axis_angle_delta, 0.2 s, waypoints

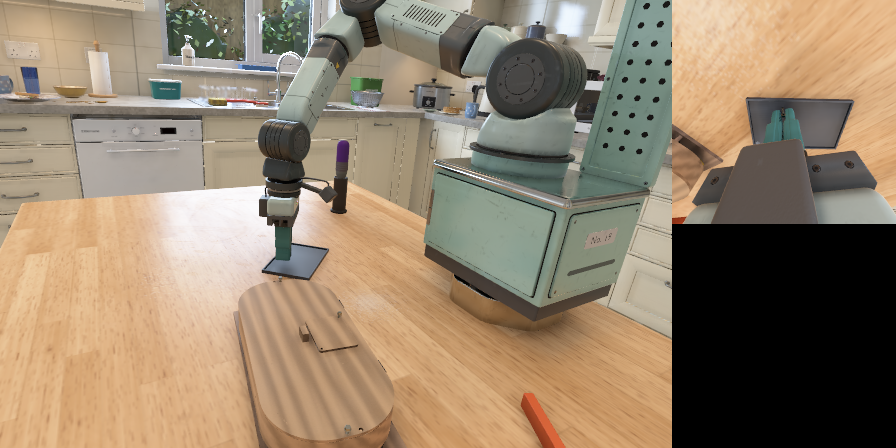R 315 -283 25, -1 2 -100, -51 -86 -1, 6. Camera 606 414 370, -47 -81 -35, -87 48 7

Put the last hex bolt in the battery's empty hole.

position: -1.2 -0.9 0.5; rotation: 0.11 0.10 0.99 6.6; gripper: 0.7
